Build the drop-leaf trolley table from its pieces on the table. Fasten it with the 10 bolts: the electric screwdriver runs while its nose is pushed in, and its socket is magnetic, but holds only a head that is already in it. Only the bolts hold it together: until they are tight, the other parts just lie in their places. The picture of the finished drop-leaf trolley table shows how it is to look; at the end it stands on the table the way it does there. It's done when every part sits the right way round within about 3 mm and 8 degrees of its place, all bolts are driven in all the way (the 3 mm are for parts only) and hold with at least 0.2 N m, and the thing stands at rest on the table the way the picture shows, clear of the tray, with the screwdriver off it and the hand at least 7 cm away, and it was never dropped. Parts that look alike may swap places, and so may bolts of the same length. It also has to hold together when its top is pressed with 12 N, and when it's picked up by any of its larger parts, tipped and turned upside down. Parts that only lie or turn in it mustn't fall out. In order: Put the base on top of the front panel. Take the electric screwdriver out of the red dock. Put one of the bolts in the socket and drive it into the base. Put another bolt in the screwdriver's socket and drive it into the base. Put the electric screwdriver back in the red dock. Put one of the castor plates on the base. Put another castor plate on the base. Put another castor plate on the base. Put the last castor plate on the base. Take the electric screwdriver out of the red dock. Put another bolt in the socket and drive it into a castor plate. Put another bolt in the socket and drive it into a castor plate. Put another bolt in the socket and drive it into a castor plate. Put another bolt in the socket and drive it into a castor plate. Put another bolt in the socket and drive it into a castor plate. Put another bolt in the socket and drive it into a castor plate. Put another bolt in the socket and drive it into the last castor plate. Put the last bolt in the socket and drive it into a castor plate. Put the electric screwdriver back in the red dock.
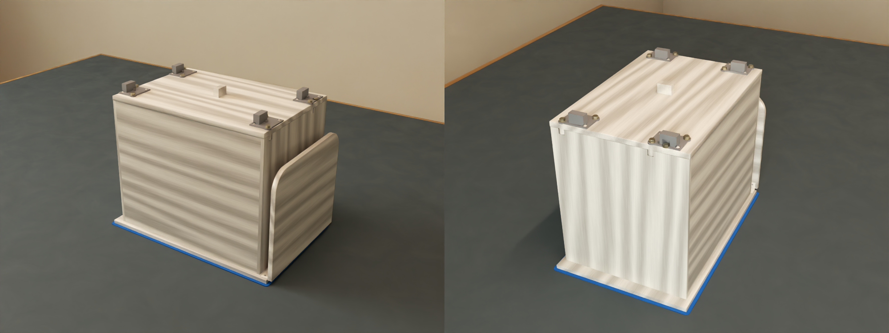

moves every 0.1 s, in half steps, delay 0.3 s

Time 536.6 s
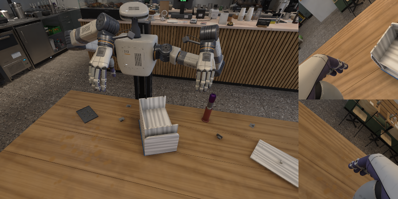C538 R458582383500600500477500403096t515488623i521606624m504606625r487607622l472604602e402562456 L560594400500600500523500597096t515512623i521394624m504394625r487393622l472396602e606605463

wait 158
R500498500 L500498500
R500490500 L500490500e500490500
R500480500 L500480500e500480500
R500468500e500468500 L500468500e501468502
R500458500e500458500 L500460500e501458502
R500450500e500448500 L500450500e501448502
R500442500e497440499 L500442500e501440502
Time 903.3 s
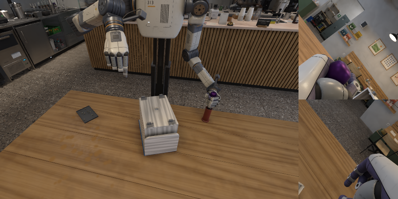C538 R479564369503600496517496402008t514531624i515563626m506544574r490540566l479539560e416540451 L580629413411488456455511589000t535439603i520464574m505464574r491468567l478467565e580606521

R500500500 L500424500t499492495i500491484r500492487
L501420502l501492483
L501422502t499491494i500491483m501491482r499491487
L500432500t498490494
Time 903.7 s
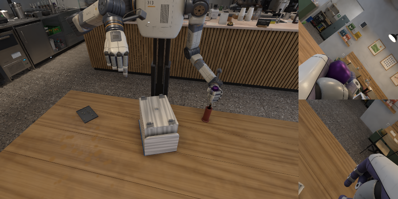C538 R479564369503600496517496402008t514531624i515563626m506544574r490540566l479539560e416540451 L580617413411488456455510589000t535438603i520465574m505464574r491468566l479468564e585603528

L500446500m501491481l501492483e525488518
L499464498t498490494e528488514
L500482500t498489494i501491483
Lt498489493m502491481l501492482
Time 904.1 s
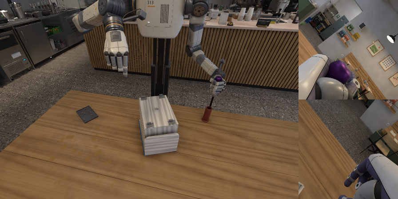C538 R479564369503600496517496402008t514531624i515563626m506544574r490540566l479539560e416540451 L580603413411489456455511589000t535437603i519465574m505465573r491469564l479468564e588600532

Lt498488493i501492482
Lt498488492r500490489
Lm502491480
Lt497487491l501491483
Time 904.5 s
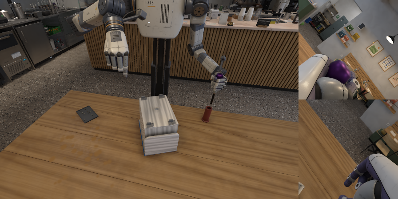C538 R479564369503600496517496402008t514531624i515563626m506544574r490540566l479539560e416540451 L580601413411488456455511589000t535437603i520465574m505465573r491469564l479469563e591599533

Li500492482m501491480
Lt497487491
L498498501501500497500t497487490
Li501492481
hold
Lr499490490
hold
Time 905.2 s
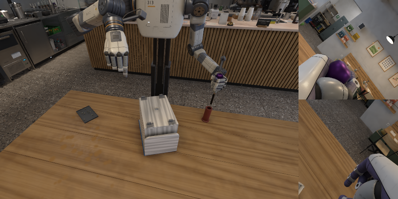C538 R479564369503600496517496402008t514531624i515563626m506544574r490540566l479539560e416540451 L580601413411489456455511589000t535436602i519465573m505466572r491469564l479469562e591599533

Lt498488492
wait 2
Lt497488493
Lm502491480
L500488500
L500472500l500492483
L500462500i500492481
L500464500
L500474500
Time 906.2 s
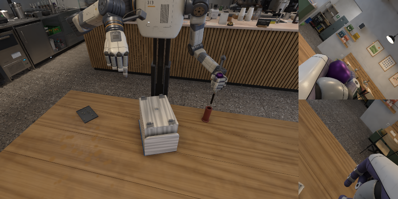C538 R479564369503600496517496402008t514531624i515563626m506544574r490540566l479539560e416540451 L580598413411489456455511589000t535436603i520465573m506466572r491469564l479469562e592599534

hold
Lt497488491i501492480
Lr499490491
Ll500492484
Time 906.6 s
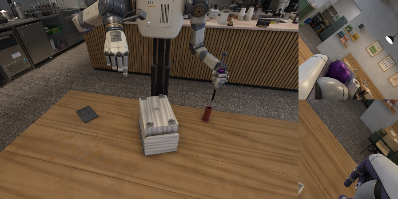C538 R479564369503600496517496402008t514531624i515563626m506544574r490540566l479539560e416540451 L580593413411489456455511589000t535436603i519465573m506466572r491469564l479470562e594598535

B500498500
Lm501491480 B499489500
B499474500
B500463500
Lr499491489 B500461500
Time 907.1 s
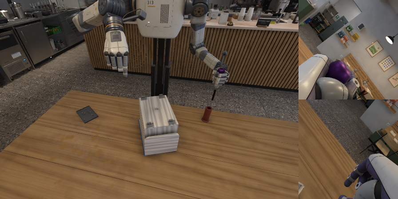C538 R479564369503600496517496402008t514531624i515563626m506544574r490540566l479539560e414540452 L580594413411489456455511589000t535436602i519466573m506466572r491468565l479470562e592598535

Lt498489493 B499469500
B499485500
Ll500491485
Lt497489493
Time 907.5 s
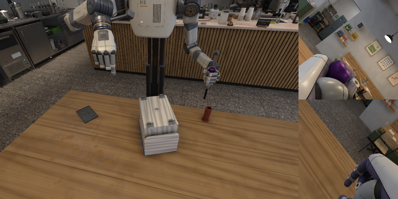C538 R463564373504600496517496402008t514531624i515563626m506544574r490540566l479539560e399540455 L564593417411489456455511589000t535436602i519466573m505466572r491468565l479470562e577598539

Lr500491488
hold
hold
hold
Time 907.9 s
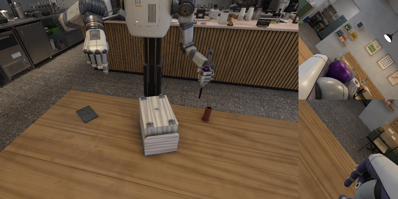C538 R464564373503600496517496402008t514531624i515563626m506544574r490540566l479539560e399540455 L564594417411488456455510589000t535436603i519466573m505466572r491468565l479470562e577598539

hold
hold
Lt497489494
hold
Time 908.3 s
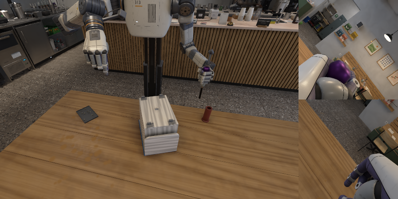C538 R461564373504600496517496402008t514531624i515563626m506544574r490540566l479539560e399540455 L562593417411489456455511589000t535436603i519466573m505466572r491468565l479470562e577598539

hold
R498508501 L498506501e500508500
R502524499 L500524500e500524500
R502542499e500542500 L502542499e503542501
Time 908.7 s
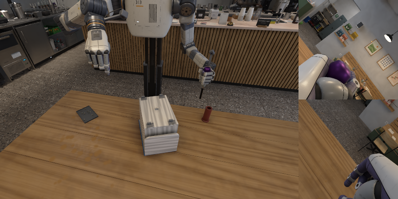C538 R462564373503600496517496402008t514531624i515563626m506544574r490540566l479539560e399540455 L563593417411489456455511589000t535437604i519466573m505466572r491468565l479470562e577598539

R500554500e500554500 L500552500t498489492r499491488e503554501
R498558501e500560500 L500556500e503560501
R498556501e500560500 L498556501m502490480l500491486e504562500
R501550502e499552498 L498550501e505558502
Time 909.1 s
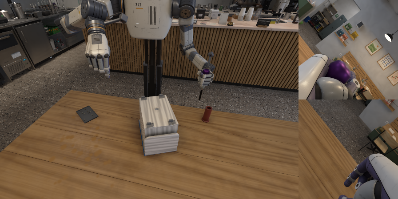C538 R462570373503600496517496402008t514531624i515563626m506544574r490540566l479539560e399547455 L563599417411489456455511589000t535437604i519466573m505466572r491468565l479470562e576605539

R501536502 L500534500r500491487e508546503
R501518502 L501518502
R500504500 L501504502
hold
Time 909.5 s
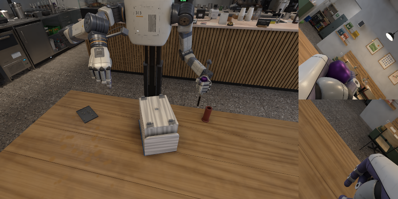C538 R462581373503600496517496402008t514531624i515563626m506544574r490540566l479539560e399558455 L563610417411489456455511589000t535436603i519466573m506466572r491468565l479470562e576615538

Lr499490489
hold
Li502492480
Rt501499500i500502500 Lt498490493
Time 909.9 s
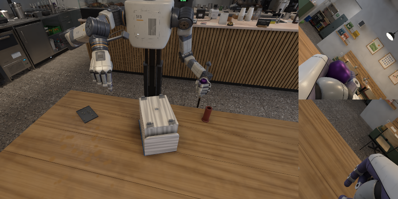C538 R462582373503600496517496402008t514531624i515563626m506544574r490540566l479539560e399559455 L563611417411489456455511589000t535436603i519466573m506466572r491469564l479470562e576616539

Rt500491502i499511502 Lm501490481r499490490
Rt500476503i499526502
Rt500467501i500535499 Lt498490494
Rt501467497i501531496 Li501492481l499492485
hold
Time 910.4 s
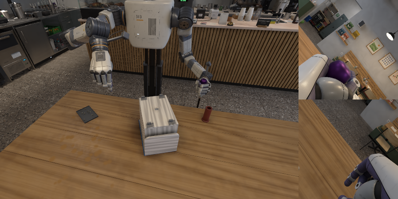C538 R462582373503600496517496402016t515526625i515570627m506544574r490540566l479539560e399559455 L563612417411489456455511589000t536436602i520466573m505466572r491469564l479470562e576616539

Rt500489497
Lr499490490
Ll500491485
hold
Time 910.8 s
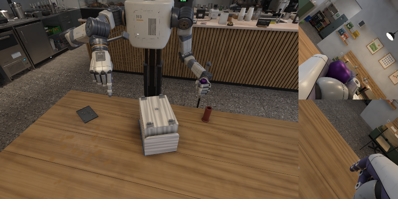C538 R462582373503600496517496402069t515490624i515605624m506544574r490540566l479539560e399559455 L563612417411489456455511589000t536436603i520466573m505466572r491469564l478470562e576616539

Lr499489491
R495500504t500514502i500491502 L499496503499502498500
R488504512t500516501i500489502 L496490510496506495500
R476510521500502500500t500514499i500488501 L490480522492512492500
R466516532t500509493i500489494 L482472534487518490500t498490494i500492481
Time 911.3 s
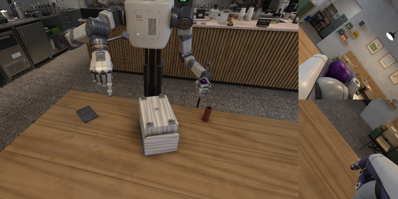C538 R462582373503600496517496402068t515490624i515604624m506544574r490540566l479539560e399559455 L563611417411489456455511589000t536436603i520466573m505466572r491468565l479470562e576616539

R458520540502504499500t501511486i500489490 L477464543484524487500
R454524546501504497500t501510485i501488483e452510545 L472462547481528486500r500491489e538482512
R450528550501504497500t501511488i501489487 L468462548480530484500m502490481e552476510
R445530554502504499500t501512494i501490492 L462466549480530484500e546480506
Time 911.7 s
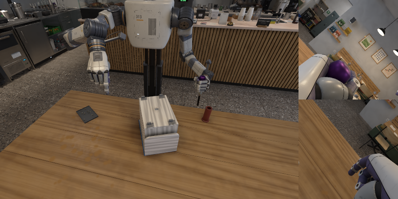C538 R456585379503600496516496401041t515509618i515586620m506544574r490540566l479539560e392561461 L560607424406491468466520592000t536436603i519466573m505466572r491468566l479470562e578614540

R443532555502506499500t501514498i501490498 L459468546478530485500r499491488
R442534553502506499500t501511499i501488500 L455470543478532485500
R441536551502506499500i501490500 L456472539478532485500e529494486
R443538550i500495500 L458478535478532485500
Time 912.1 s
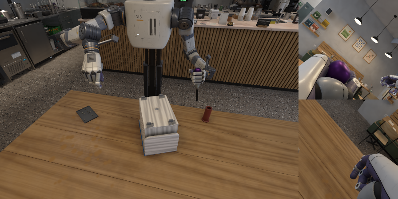C538 R446591390504600497512496401019t517524607i517572608m506544574r490540566l479539560e382564472 L552600434401498488488536593000t536436603i519466573m506466572r491468565l479470562e586611542

R444542552502506499500t500501500i500499500 L460482533478532485500
R446546551501506497500t500497499i501495498m500500499r500500499l500500499 L458484529478530485500
R448548551501506497500t500506496i502487494m500500497r500500497l500500497 L455484528478530485500
R447550549502506499500t502514493i504482491 L453484527478530483500
